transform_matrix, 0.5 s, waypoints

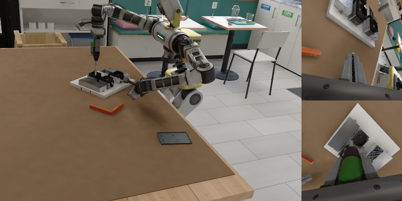R 492 -23 242, 1 0 -100, 0 -100 0, 37. L 360 231 86, 1 -86 -50, -70 -36 61, 2. Base. Camera 946 1704 818, -39 -81 -44, -92 38 11
right matrix: 1.000 -0.003 0.008 0.492 -0.003 -1.000 0.001 -0.023 0.008 -0.001 -1.000 0.242; gripper: 0.037
left matrix: 0.713 -0.701 0.005 0.360 -0.350 -0.363 -0.864 0.231 0.608 0.614 -0.504 0.086; gripper: 0.002
base: 0.000 0.000 0.000

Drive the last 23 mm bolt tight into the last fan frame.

right matrix: 1.000 -0.004 0.006 0.492 -0.004 -1.000 0.003 -0.023 0.006 -0.003 -1.000 0.240; gripper: 0.000
left matrix: 0.146 -0.989 0.008 0.377 -0.199 -0.037 -0.979 0.123 0.969 0.141 -0.203 0.105; gripper: 0.005
